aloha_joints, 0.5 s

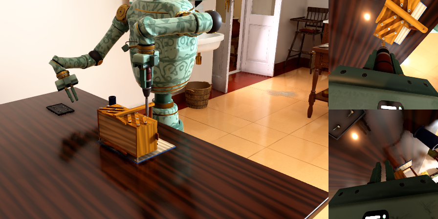R joints 31 26 -21 84 103 -112 -11, 470 -181 98, -6 57 -82, -92 29 26, 13. L joints 118 61 -114 84 -112 106 -88, 501 425 329, 0 0 -100, -97 -26 0, 35. Torso joints 371. Base. Camera 1432 1478 757, -65 -67 -36, -72 70 1
[2.058, 1.057, -1.987, 1.467, -1.958, 1.842, -1.527, 0.32, 0.536, 0.449, -0.367, 1.469, 1.799, -1.961, -0.195, 0.12, 0.371, 0.000, 0.000, 0.000]

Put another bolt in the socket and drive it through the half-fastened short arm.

[2.062, 1.061, -1.987, 1.476, -1.962, 1.842, -1.522, 0.23, 0.551, 0.481, -0.369, 1.455, 1.700, -2.026, -0.720, 0.11, 0.371, 0.000, 0.000, 0.000]
